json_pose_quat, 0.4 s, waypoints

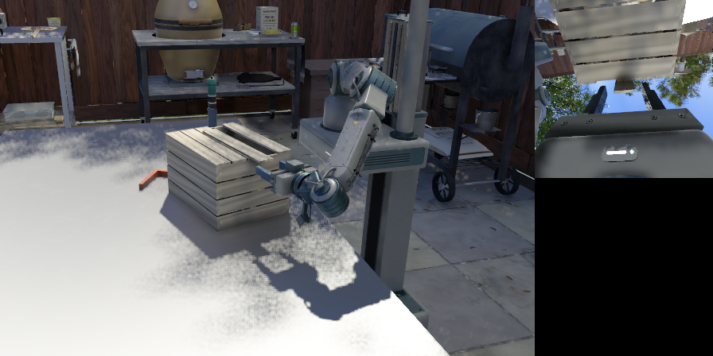R 441 365 180, 28 -96 -1, 96 28 0, 62. Base. Camera 855 1555 662, -30 -88 -37, -95 31 2
{"arm": {"position": [0.441, 0.365, 0.180], "rotation": [0.562, 0.425, 0.571, -0.422], "gripper": 0.062}, "base": [0.000, 0.000, 0.000]}

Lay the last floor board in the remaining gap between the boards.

{"arm": {"position": [0.456, 0.324, 0.183], "rotation": [0.561, 0.422, 0.572, -0.425]}}
